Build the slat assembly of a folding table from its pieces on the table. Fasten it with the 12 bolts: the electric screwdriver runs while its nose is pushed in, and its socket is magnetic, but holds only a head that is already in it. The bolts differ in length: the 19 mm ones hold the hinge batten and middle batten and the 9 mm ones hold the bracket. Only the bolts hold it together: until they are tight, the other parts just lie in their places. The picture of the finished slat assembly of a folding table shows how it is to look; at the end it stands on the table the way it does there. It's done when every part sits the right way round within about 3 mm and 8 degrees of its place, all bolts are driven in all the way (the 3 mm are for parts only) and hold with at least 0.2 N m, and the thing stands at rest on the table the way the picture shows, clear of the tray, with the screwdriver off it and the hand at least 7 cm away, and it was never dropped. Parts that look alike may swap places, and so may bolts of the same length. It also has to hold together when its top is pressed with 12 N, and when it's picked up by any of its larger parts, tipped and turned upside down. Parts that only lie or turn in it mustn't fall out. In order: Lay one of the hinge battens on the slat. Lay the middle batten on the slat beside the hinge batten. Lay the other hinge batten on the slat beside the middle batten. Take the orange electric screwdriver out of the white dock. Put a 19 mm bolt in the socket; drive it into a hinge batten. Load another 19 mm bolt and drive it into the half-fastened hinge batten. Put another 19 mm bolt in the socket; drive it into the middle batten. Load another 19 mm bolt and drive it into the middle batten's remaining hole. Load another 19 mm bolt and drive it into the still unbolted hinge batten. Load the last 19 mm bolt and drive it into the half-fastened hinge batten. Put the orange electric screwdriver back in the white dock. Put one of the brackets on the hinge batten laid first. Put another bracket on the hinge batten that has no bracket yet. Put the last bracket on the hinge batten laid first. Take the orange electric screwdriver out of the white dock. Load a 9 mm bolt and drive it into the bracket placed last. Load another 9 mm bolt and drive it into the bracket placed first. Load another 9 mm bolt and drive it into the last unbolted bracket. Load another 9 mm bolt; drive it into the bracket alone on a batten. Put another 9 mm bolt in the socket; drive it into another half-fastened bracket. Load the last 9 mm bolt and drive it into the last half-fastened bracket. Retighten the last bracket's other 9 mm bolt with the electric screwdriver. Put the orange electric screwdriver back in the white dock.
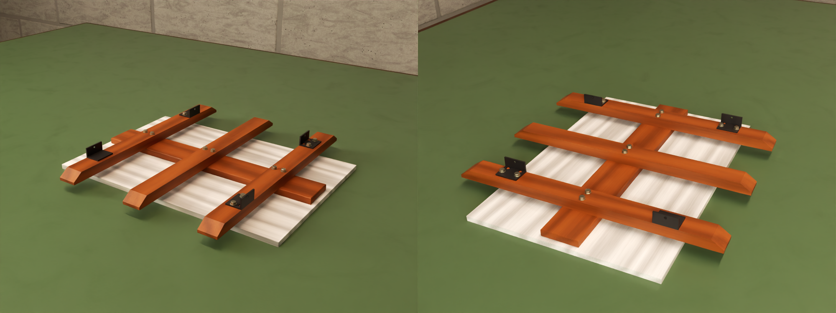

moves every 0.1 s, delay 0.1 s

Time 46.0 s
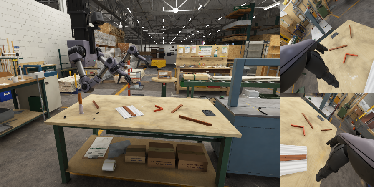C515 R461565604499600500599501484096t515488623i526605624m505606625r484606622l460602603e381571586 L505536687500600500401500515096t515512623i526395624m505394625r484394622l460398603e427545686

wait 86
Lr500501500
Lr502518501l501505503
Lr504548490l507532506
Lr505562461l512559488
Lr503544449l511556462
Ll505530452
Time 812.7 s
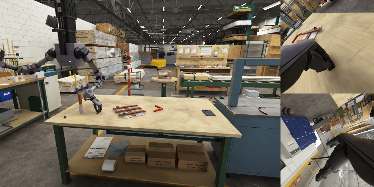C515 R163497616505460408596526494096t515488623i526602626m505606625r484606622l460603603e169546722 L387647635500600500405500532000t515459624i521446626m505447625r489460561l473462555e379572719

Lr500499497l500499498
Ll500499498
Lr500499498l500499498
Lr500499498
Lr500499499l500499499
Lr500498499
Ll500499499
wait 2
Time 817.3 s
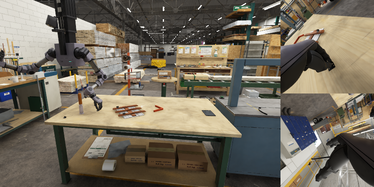C515 R163497616505460408596527494096t515488623i526602626m505606625r484606622l460603603e169546722 L388639635500600500405500532000t515459624i521447625m505447625r488457556l472459551e385569720

L504481500
L502490500m500504499
hold
hold
Lt502489496m500504498
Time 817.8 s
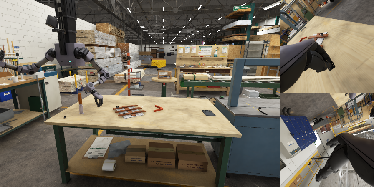C515 R163497616505460408596526494096t515488623i526602626m505606625r484606622l460603603e169546722 L390630636500600500405500532000t515459624i521447625m505447626r488457556l472459551e392564720

hold
B500500503
B499500512
B499501525
B498502538
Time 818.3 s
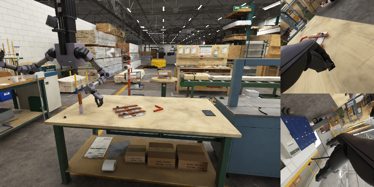C515 R164497615506460408596527495096t515488623i526602626m505606625r484606622l460603603e169546721 L391630637500600500405500531000t515459624i521447625m505447625r488457556l472459551e392564721

B497502549
B496502559
B496502567
B496503574
Lt501489496 B496503579
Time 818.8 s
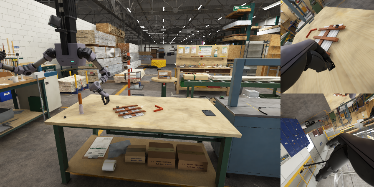C515 R187497594522460411596526512096t515488623i526602626m505606625r484606622l460603603e173546699 L406631657499600500401499513000t515459624i521447625m505447625r488457556l472459551e392564740

B496503582
B495503582
B495503581
B496503577
B496502573
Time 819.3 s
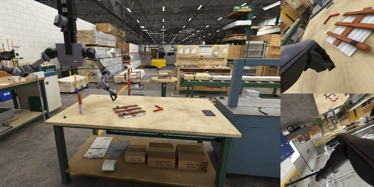C515 R229497570546460421588526538096t515488623i526602626m505606625r484606622l460603603e186546667 L421630692499600500401499485000t515459624i521447625m505447625r488457556l472459551e385564768

Lm500504498 B496502565
B497502554
B498502543
B498501533
B499501519
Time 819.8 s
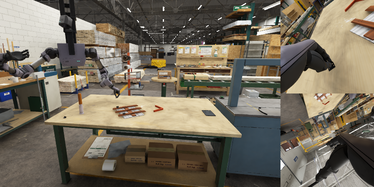C515 R265497560562460433578526557096t515488623i526602626m505606625r484606622l460603603e202546645 L426630721500600500407499464000t515459624i521447625m505447625r488457556l472459551e374564787

hold
hold
hold
hold
hold
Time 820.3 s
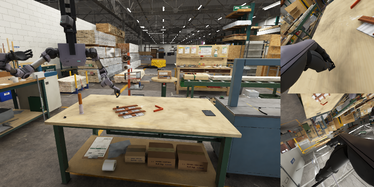C515 R271497559565460435576526559096t515488623i526602626m505606625r484606622l460603603e205546642 L426630725500600500408500460000t515459624i521447625m505447625r488457556l472459551e372564790

hold
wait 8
L504500497500503500500
L512501489500510500500
L521500480499517499500
L527497473499524498500
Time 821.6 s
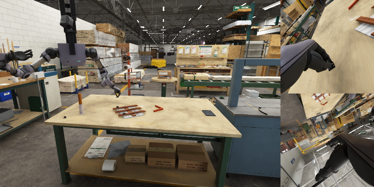C515 R271497559565460435576527559096t515488623i526602626m505606625r484606622l460603603e205546642 L428631724500600500406500466000t515459624i521447625m505447625r488457556l472459551e374564789

L530496471499527499500
L532498471499529499500
L533499471499529498500
L532500469498529498500
L532501468498529499500
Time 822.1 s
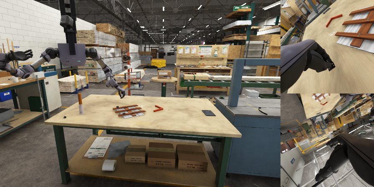C515 R271497559565460435576526559096t515488623i526602626m505606625r484606622l460603603e205546642 L444630710502600499401502512000t515459624i521447625m505447625r488457556l472459551e390559787

L534501467499530499500
L534500467499530499500
L533499467498530499500t502490496
L532498468498529499500
L532497469498528498500
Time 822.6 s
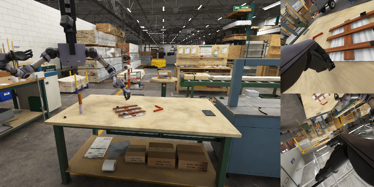C515 R271497559565460435576526559096t515488623i526602626m505606625r484606622l460603603e205546642 L462630692501600496423504564000t515459624i521447625m505447625r488457556l472459551e406556776

L532497470499528498500
L532497471499528498500
L529500473499525498500
L519510481499518499500
L509517489499511500500
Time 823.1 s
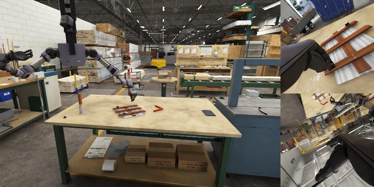C515 R271497559565460435576526559096t515488623i526602626m505606625r484606622l460603603e205546642 L477630678502600494456507590000t515459624i521447625m505447625r488457556l472459551e414557761

L502512495
hold
L500500501
Lm500504498
hold
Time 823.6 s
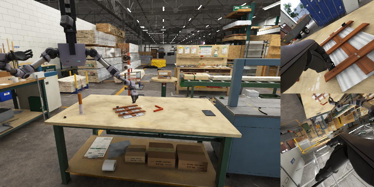C515 R271497559565460435576526559096t515488623i526602626m505606625r484606622l460603603e205546642 L479634675501600492465507594000t515459624i521447625m505447625r488457556l472459551e415559753

hold
hold
hold
hold
Lt501490497
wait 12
Lt501489496
hold
hold
hold
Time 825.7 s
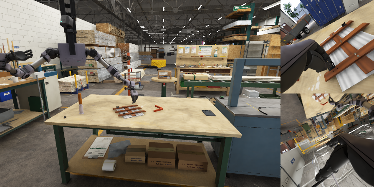C515 R271497559565460435576526559096t515488623i526602626m505606625r484606622l460603603e205546642 L479634675501600493465507593000t515459624i521447625m505447625r488457556l472459551e415559753

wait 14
L500501500
L500507501500499500500
L499513501501497500500
L498514501
L499511500500498500500
L500506500
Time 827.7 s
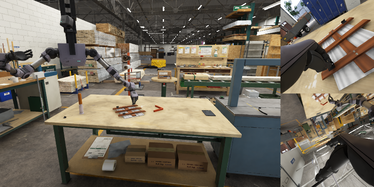C515 R271497559565460435576527559096t515488623i526602626m505606625r484606622l460603603e205546642 L479639676501600493463507593000t515459624i521447625m505447625r488457556l472459551e413561751

hold
hold
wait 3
Li499507497
hold
hold
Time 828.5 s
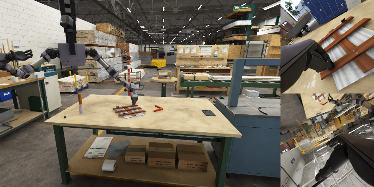C515 R271497559565460435576526559096t515488623i526602626m505606625r484606622l460603603e205546642 L479640676501600493462507592000t515459624i521447625m505447625r488457556l472459551e413562750

hold
hold
hold
hold
hold
hold
Lt502490496
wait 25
Lt501490497
L501501501
L502502501
hold
Lt501491497i500505498
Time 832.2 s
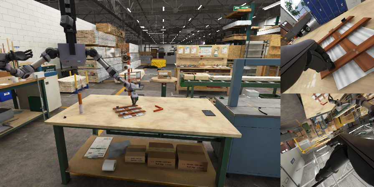C515 R271497559565460435576526559096t515488623i526602626m505606625r484606622l460603603e205546642 L479640676501600493462507592000t515459624i521447625m505448625r488457556l472459551e413562750

Lt500497499i500502499m500501499
Lt500501500i500499500m500499500
hold
Lt500501500i500499500m500499500
Lt500501500m500499500
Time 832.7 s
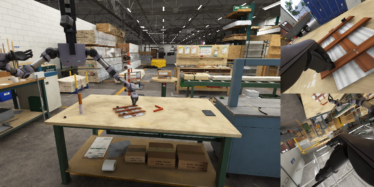C515 R271497559565460435576526559096t515488623i526602626m505606625r484606622l460603603e205546642 L479640676501600493462507592000t515461624i521446625m505446625r488457556l472459551e413562749

Lt500503500i500498500m500497500
Lt500505500i500495500m500494500r500501502l500501502
Lr500503506l500501504
Lr500503506l500501504
Li500498500r500502507l500501505
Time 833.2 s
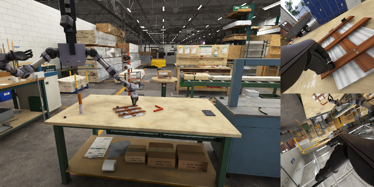C515 R271497559565460435576526559096t515488623i526602626m505606625r484606622l460603603e205546642 L479640676501600493462507592010t515466624i522441625m505440625r488459559l472460553e413562749

Ll500501504
Lr500500504l500501504
Ll500501502
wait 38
L501500499t500504500i500497500m500497500
L502500496t500505500i500495500m500495500
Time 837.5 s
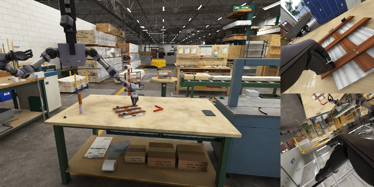C515 R271497559565460435576526559096t515488623i526602626m505606625r484606622l460603603e205546642 L479640676501600493462507592012t515466624i522440625m505440625r489460566l473462559e413562749

L502500495
L501500496
Lt500501500
hold
hold
hold
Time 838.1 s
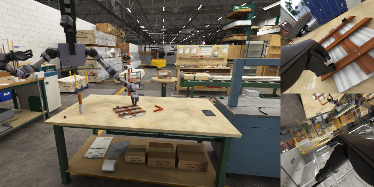C515 R271497559565460435576526559096t515488623i526602626m505606625r484606622l460603603e205546642 L480640675501600493462507592021t515471624i522435625m505435625r489460566l473462559e413562747

hold
L500501499
L500502499
L500503499
L501503500
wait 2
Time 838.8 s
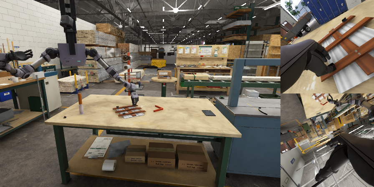C515 R271497559565460435576526559096t515488623i526602626m505606625r484606622l460603603e205546642 L480641674501600493462507592022t516472624i522435625m505435625r489460566l473462559e413562746

L499501501
hold
L500500500t499500500
L500500500
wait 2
L499501499
L498501499
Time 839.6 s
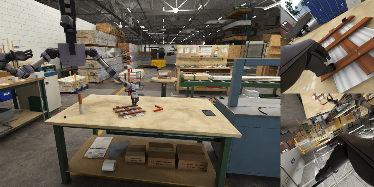C515 R271497559565460435576526559096t515488623i526602626m505606625r484606622l460603603e205546642 L480641674501600493462507592021t515471624i522435625m505435625r489460566l473462559e413562746

L497501498t500501500
hold
L498500498
hold
L500501500
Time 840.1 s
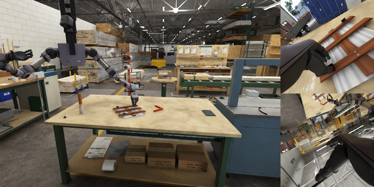C515 R271497559565460435576526559096t515488623i526602626m505606625r484606622l460603603e205546642 L479641673501600493462507592022t515472624i522435625m505435625r489460566l473462559e412563746

L502501502
L502500502
L502500502
Lt500500501
hold
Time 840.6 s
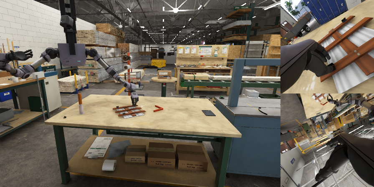C515 R271497559565460435576526559096t515488623i526602626m505606625r484606622l460603603e205546642 L480641674501600493462507592022t515472624i522435625m505435625r489460566l473462559e413563746

hold
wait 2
L500497500
L500492500t499501500
L501484500t499500499
L502477500
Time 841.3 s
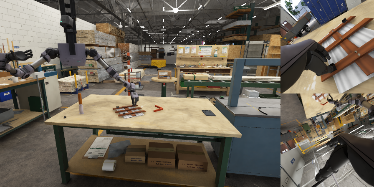C515 R271497559565460435576526559096t515488623i526602626m505606625r484606622l460603603e205546642 L480639674501600493462507592022t515472625i522435625m505435625r489460566l473462559e413562747

L504475502
L505477503
L503485502
L501493500
L500499499500500500500
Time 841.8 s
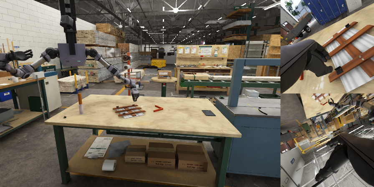C515 R271497559565460435576526559096t515488623i526602626m505606625r484606622l460603603e205546642 L482628675502600493462507592022t515472624i522435625m505435625r489460566l473462559e417557754

hold
hold
hold
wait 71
B500500497
B500501491
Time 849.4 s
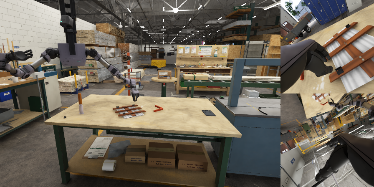C515 R271497559565460435576526559096t515488623i526602626m505606625r484606622l460603603e205546642 L482628675501600493462507592022t515472624i522435625m505435625r489460566l473462559e417557754

B499502484
B499502477
B499503470
L499500500 B499504464
B498505457
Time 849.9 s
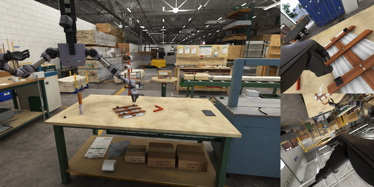C515 R261497562561460431580526555096t515488623i526602626m505606625r484606622l460603603e200546649 L479628664501600493468507594022t515472624i522435625m505435625r489460566l473462559e419557747

B498505451
B498505445
B498506441
B498506435
B498507430
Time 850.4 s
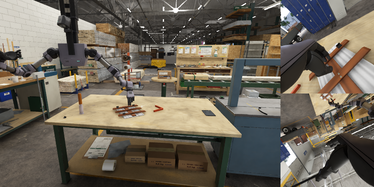C515 R235497573547460421588527540096t515488623i526602626m505606625r484606622l460603603e190546670 L467628635500600493485507599022t515472624i522435625m505435625r489460566l473462559e423557728

B498508426
B497508423
B497508420
B497508415
B498509413
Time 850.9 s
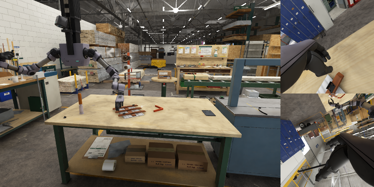C515 R200497598525460412595526515096t515488623i526602626m505606625r484606622l460603603e183546703 L441628597498600494512507599022t515472624i522435625m505435625r489460566l473462559e423557698

B498509411
B497510410
B497509410
B497509409
B497509409
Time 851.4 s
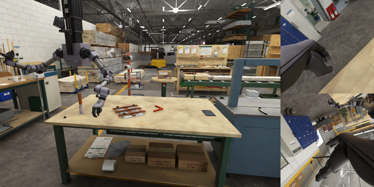C515 R170497638497460408595527485096t515488623i526602626m505606625r484606622l460603603e186546743 L398628562496600495542506591022t515472624i522435625m505435625r489460566l473462559e412557664

B497509411
B497509413
B497509414
B497509415
B498509418
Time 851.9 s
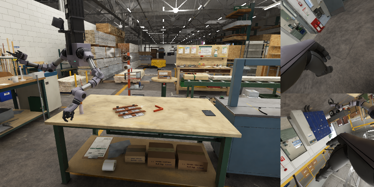C515 R153497686468460414586527456096t515488623i526602626m505606625r484606622l460603603e201546781 L347628543495600496568507573022t515472624i522435625m505435625r489460566l473462559e391557635

B498508424
B498507426
B498507431
B498507435
B498506441
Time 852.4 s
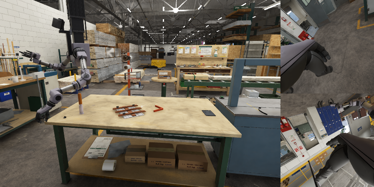C515 R151497730446461426571527434096t515488623i526602626m505606625r484606622l460603603e223546808 L298628540494600498585507552022t515472624i522435625m505435625r489460566l473462559e367557616

B498505446
B498505452
B498504458
B499503465
B499503471
